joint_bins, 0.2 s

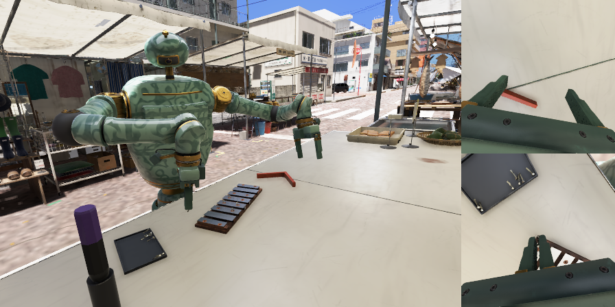R joints 96 29 -91 91 122 -111 27, 530 -142 75, -8 -6 -100, -94 32 5, 6. L joints 49 67 -29 109 107 -114 -35, 504 412 103, 21 0 -98, 96 -18 20, 105. Torso joints 224. Base. Camera 1112 -370 374, -81 53 -25, 56 83 -5

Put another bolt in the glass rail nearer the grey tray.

108 140 151 151 99 167 112 1 128 128 128 128 128 128 128 242 128 128 128 128
